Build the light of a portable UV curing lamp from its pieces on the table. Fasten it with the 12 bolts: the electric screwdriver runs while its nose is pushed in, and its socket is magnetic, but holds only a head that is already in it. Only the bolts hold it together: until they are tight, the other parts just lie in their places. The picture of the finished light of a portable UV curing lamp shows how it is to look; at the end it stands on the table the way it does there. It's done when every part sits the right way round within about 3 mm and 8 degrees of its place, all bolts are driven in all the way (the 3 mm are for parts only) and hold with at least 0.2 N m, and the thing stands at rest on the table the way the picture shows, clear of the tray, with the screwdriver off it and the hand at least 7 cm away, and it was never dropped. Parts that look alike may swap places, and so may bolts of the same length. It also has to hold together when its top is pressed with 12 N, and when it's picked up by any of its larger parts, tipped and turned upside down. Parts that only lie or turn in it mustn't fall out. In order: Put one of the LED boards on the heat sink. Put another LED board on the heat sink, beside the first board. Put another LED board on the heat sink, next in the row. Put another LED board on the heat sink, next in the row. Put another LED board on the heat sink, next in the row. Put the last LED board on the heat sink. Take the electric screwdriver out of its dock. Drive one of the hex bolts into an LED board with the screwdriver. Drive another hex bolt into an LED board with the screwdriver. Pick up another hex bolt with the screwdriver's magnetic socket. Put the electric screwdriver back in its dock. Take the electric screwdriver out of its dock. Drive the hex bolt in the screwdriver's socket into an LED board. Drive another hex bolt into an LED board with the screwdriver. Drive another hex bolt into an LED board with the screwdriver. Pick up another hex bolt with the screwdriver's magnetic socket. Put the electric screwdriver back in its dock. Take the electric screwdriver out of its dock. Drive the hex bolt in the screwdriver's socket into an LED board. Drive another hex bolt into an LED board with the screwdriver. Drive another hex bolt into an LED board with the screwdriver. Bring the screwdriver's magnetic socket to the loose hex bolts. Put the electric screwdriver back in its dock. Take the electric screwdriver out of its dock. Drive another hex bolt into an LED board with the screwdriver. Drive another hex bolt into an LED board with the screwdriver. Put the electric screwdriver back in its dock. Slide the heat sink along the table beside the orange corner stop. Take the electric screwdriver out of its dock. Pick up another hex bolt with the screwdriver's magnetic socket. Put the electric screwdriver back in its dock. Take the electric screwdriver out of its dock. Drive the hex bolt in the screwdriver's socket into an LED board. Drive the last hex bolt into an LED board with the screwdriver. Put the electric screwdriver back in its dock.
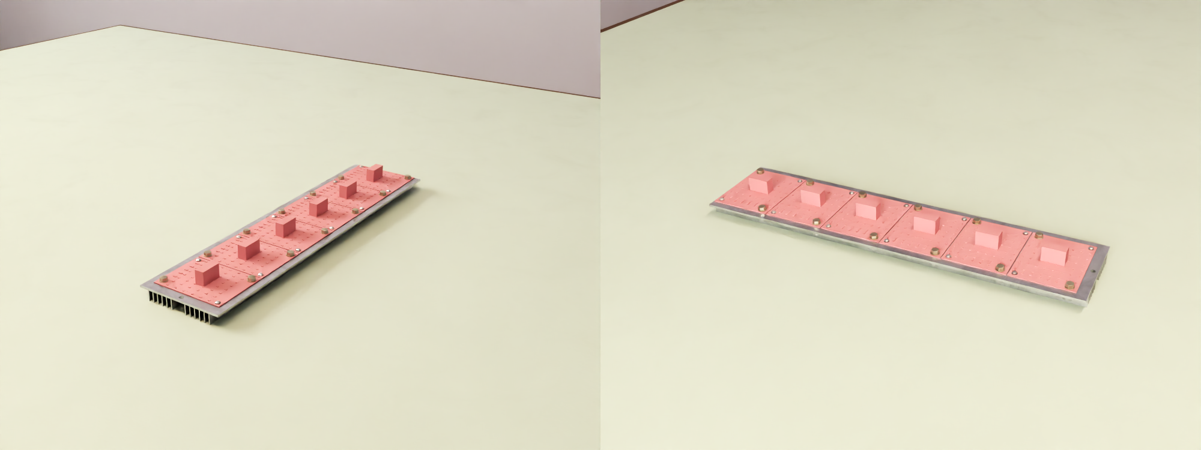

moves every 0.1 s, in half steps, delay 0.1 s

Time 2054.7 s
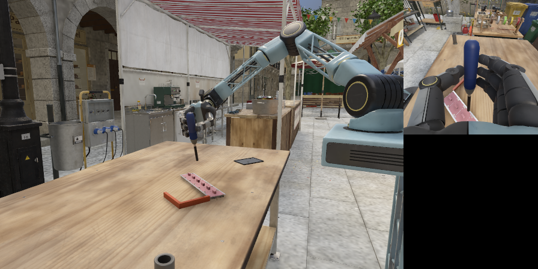C509 R491534513469536412406501533025t500475675i530523678m500523678r470523677e607442567

R496494397488492504500
R495498399488492504500
R494498403488492504500
R494498403488492504500
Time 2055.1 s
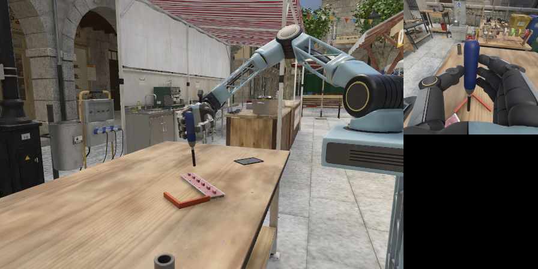C509 R490533491474527407404501528025t500475675i530523678m500523678r470523677e602446567

R493498397486490503500
R493500402486490503500
R495500406486492503500
R493498405489492502500
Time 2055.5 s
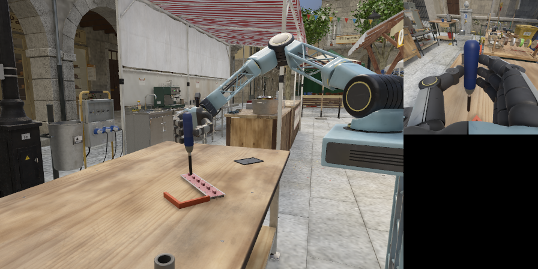C509 R489533469480517404402501520025t500475675i530523678m500523678r470523677e594454568

R492498399489488502500
R489496392492484502500i500486495
R490494391493480500500
R490494391494478501500
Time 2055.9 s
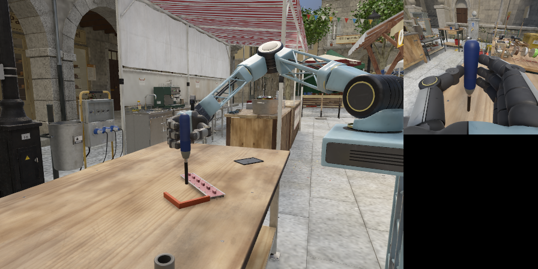C509 R488532447490510401400501510025t500475675i530523678m500523677r470523677e581463566

R489500390496476499500
R488502391496476499500m500486495
R487498389496476499500
R485498387496476499500
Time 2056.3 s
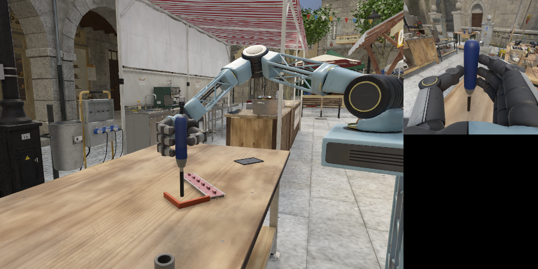C509 R486532423509506401400502491025t500475675i530523678m500523677r470523677e561468555

R484498386497474501500
R485500387497476501500
R489500390496476499500
R490500395497476498500
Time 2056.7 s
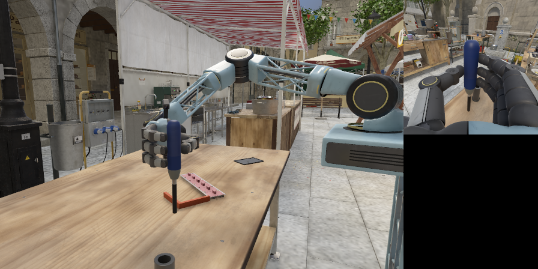C509 R483532398528504404404501472025t500475675i530523678m500523677r470523677e541474537

R487502400497478498500
R488504406496482499500
R491508412496486499500
R492510432498490499500
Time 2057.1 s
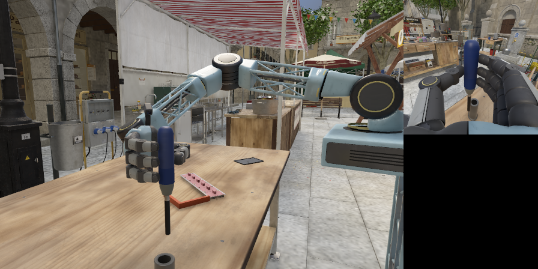C509 R481533377543501410410501457025t500475675i530523678m500523677r470523677e525481517

R494510455
R495506478500498500500
R498502492
hold
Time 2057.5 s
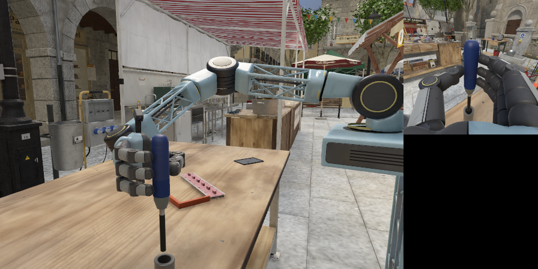C509 R479535369547500412412501453025t500475675i530523678m500523677r470523677e520486506

R502498501
hold
hold
hold
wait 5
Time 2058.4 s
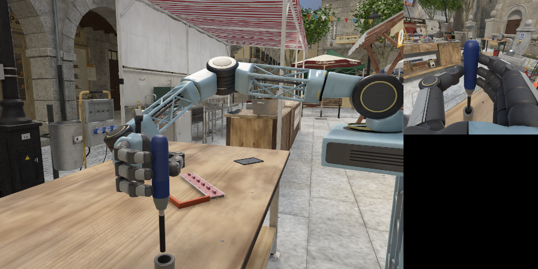C509 R479535369547500412412501453025t500475675i530523678m500523677r470523677e520486505

hold
hold
hold
hold
hold
hold
hold
hold
hold
Ri500487496
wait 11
Rt500524491
R501498498
R502500497
R504508493
R505518492
R504534493
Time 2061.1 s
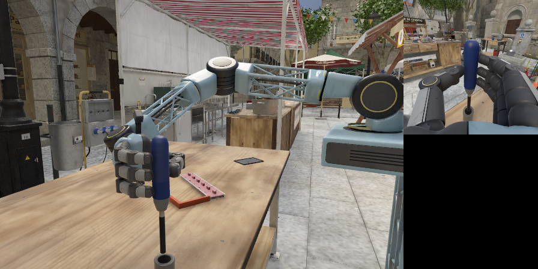C509 R480536368547500412412501453025t500475676i530523678m500523677r470523677e520486505

R504550498
R502564501
R499570502
R499568502
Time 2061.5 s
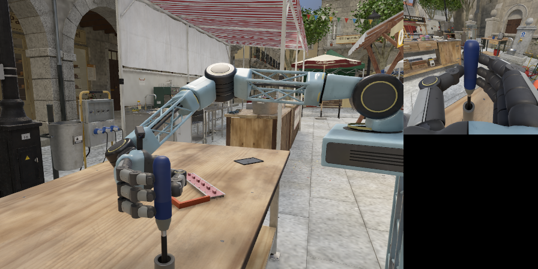C509 R480546367547500412412501453025t500475676i530523678m500523677r470523677e518493503

R500560500
R502542501
R503526499
R503516499
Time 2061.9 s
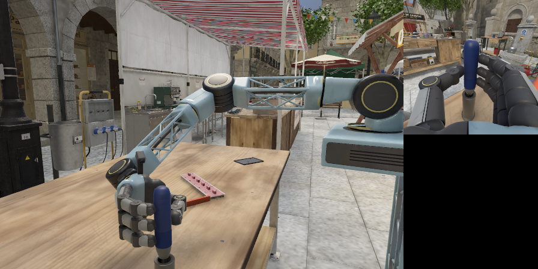C509 R480559367547500412412502453025t500475676i530523678m500523677r470523677e517502501

R501514498
R500510500
R500504500
R501502498
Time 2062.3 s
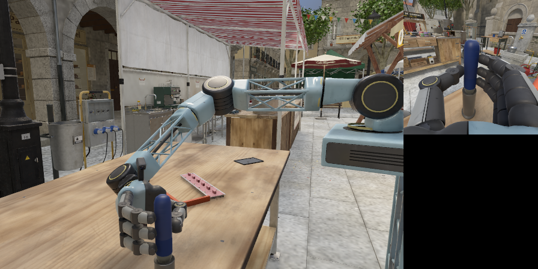C509 R480562367547500412412501453025t500475676i530523678m500523677r470523677e517504501

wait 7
Rt500518493i500490497m500489496r500490497
Rt500506498i500497499m500496499r500497499
Rt500499500i500501500m500501500r500501500
hold
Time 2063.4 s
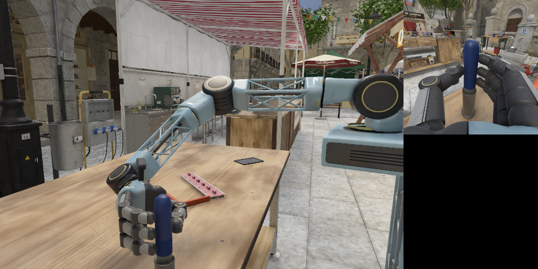C509 R480562367547500412412501453026t500474676i530523678m500523677r470524677e517504501

Ri500501500m500501500r500501500
Rt500499500i500501500m500501500r500501500
R500502500t500497500i500503500m500503500r500503500
Rt500493500i500507500m500507500r500507500
Rt500491500i500508500m500508500r500508500
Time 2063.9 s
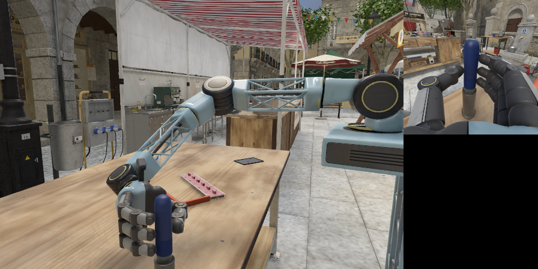C509 R480563367547500412412501453031t500472676i530526678m500526678r470526677e517504501

Rt500494500i500506500
hold
hold
hold
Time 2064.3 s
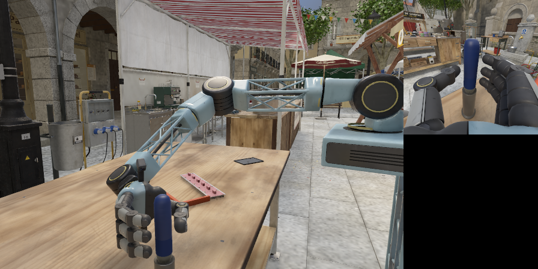C509 R480563367547500412412501453046t500464676i530533678m500533678r470534678e517505501

R499500504
R496500509
R486500524
R478500541t500498500i500502500m500502500r500502500
R473500552t500497500i500503500m500503500r500503500
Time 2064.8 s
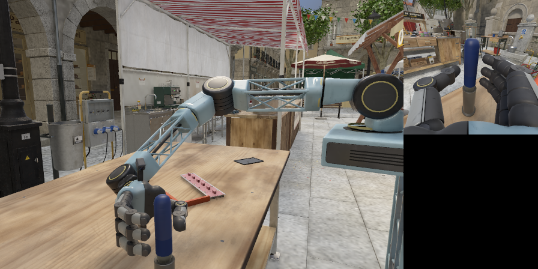C509 R479563369547500412412501453046t500464676i530533678m500533678r470534678e517504502

R472498553
R471498555
R471498555t500498500i500502500m500502500r500501500
R470498557t500495500i500504500m500504500r500504500
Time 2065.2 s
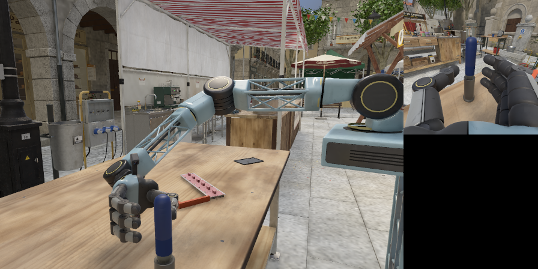C509 R473563381547500412412501453051t500462676i530536678m500536678r470536678e518504505

R468498556t500496500i500504500m500504500
R473500552
R479500543
R486500529
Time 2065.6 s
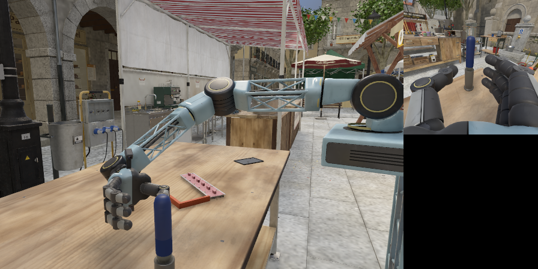C509 R466563393547500412412501453058t500458676i530540678m500540678r470540678e519505508

R493498514
hold
hold
R500500500
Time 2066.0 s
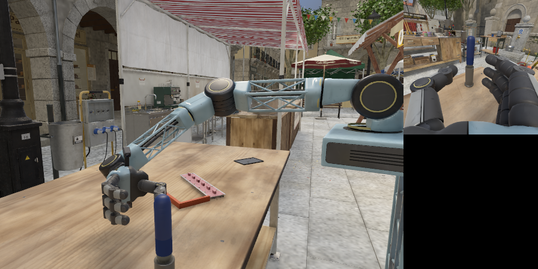C509 R464562397547500412412501453059t500458676i530540678m500540678r470540678e520506508

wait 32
R501500503
R500500512503502502500
R501502532509506504500
R502502552516512508500t500498500i500502500m500502500r500502500
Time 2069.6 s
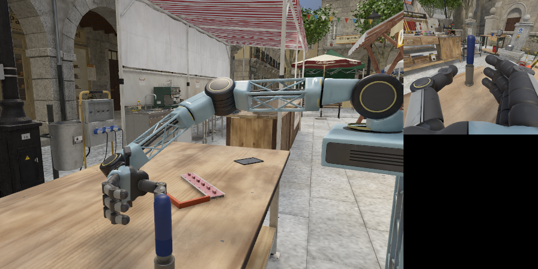C509 R464563398546502411411501454059t500458676i530540678m500540678r470540678e520505509

R502504573526518512500t500497500i500503500m500503500r500503500
R503506590533524515500t500498500i500502500m500502500r500502500
R508508596539528514500t500495500i500504500m500504500r500504500
R511512593544530512500t500498500i500502500m500502500r500502500
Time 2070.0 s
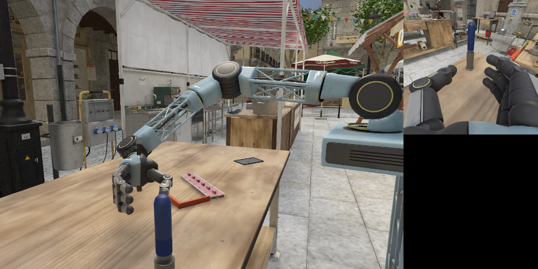C509 R464565415531524408405501468063t500456676i530542678m500542678r470542678e527490523

R512512587547530512500t500495500i500505500m500505500r500505500e569384555
R513510583548530510500t500498500i500502500m500502500r500502500e574404556
R508510586549530506500t500495500i500505500m500504500r500505500e571414542
R505510587548530503500t500498500i500501500m500501500r500502500e561412521
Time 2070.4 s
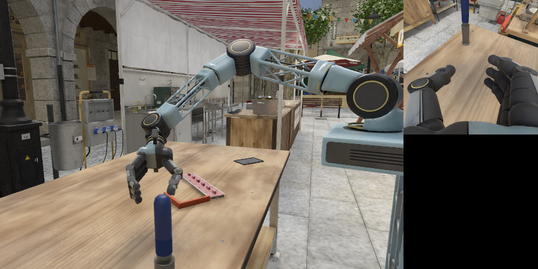C509 R466568434508555417400501491070t500452676i530546678m500546678r470546678e542466536

R506512583548530500500t500495500i500504500m500505500r500505500e549408499
R508512582549530499500t500498500i500501500m500502500r500501500e539404478
R509514578547530495500t500495500i500505500m500505500r500504500
R508514572542530494500t500493500i500507500m500507500r500507500e508396419
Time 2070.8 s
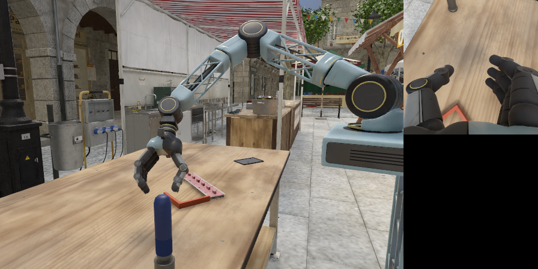C509 R467572453491580441401500515077t500449676i530549678m500549678r470549678e553448538

R509510566537534491500t500491500i500510500m500509500r500509500
R514508566531542489500i500507500
R518502560523548491500t500495500
R521498555516550494500
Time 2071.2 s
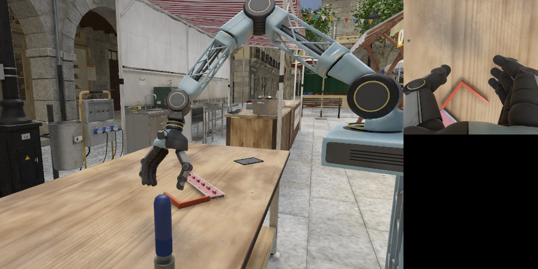C509 R469574468484592465409500542093t500441676i530558678m500557678r470557678e555428521

R524498551512554493500
R526500548510556492500
R526500548510554492500
R525500550509554494500
